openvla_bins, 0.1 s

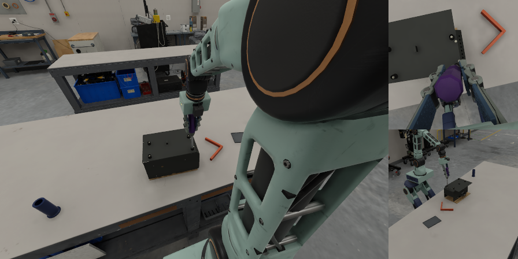R -11 -11 631, -8 57 82, 95 -21 24, 27. Base. Camera 691, 0 -76 -65

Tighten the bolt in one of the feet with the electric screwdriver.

128 128 128 128 128 128 1 128 128 128
